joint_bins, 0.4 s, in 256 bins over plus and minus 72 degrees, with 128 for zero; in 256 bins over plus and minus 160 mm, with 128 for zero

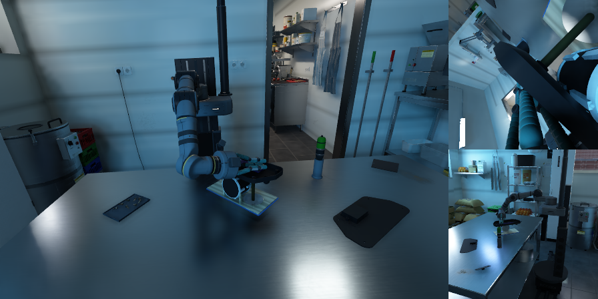R joints 8 -13 94 52 32 108 -93, 541 274 138, -40 89 -24, 9 -22 -97, 12. Torso joints 817. Base. Camera 1294 107 512, -93 3 -37, 5 100 -5

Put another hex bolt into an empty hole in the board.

128 128 127 130 128 128 128 14 128 128 128 128
